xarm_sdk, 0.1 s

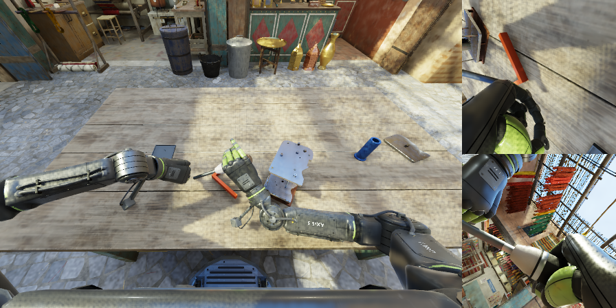R 439 10 167, 95 26 -15, -2 55 84, 0, tips 15 43 122, 21 49 125, 4 44 121, -12 47 122, -27 89 109. L 437 194 76, 71 25 -66, 11 89 44, 0, tips 18 -39 106, 20 -51 108, 6 -45 63, -10 -43 56, -22 -41 51. Base. Head 0 50. Camera 99 1 573, 64 0 -77, 0 -100 0
right.set_servo_cartesian([439.0, 9.9, 166.7, 100.2, 31.9, 110.9])
right.set_gripper_position(0)
right.move_thumb(15.0, 43.1, 122.0)
right.move_index(21.1, 49.4, 125.2)
right.move_middle(4.1, 44.2, 121.1)
right.move_ring(-12.0, 47.2, 121.9)
right.move_little(-27.5, 89.1, 109.2)
left.set_servo_cartesian([437.5, 193.7, 76.2, 146.3, 37.0, 151.2])
left.set_gripper_position(0)
left.move_thumb(18.0, -39.0, 106.3)
left.move_index(20.2, -51.4, 107.9)
left.move_middle(6.5, -45.1, 63.1)
left.move_ring(-10.1, -42.8, 56.1)
left.move_little(-22.2, -41.4, 51.3)
base.move(0.0, 0.0, 0.0)
head.move(0.0, 50.0)

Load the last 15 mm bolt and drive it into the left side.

right.set_servo_cartesian([438.9, 9.8, 167.1, 100.5, 31.8, 111.0])
right.move_thumb(18.7, 63.5, 113.5)
right.move_index(18.1, 22.3, 110.2)
right.move_middle(4.3, 43.4, 120.6)
right.move_ring(-12.0, 47.4, 121.9)
right.move_little(-27.2, 89.2, 109.5)
left.set_servo_cartesian([432.2, 190.5, 78.2, 144.6, 37.3, 145.7])
left.move_thumb(18.4, -43.0, 104.6)
left.move_index(20.6, -46.5, 104.1)
left.move_middle(6.5, -45.1, 63.6)
left.move_ring(-10.2, -43.0, 55.9)
left.move_little(-21.4, -41.4, 51.4)
base.move(0.0, 0.1, 0.0)
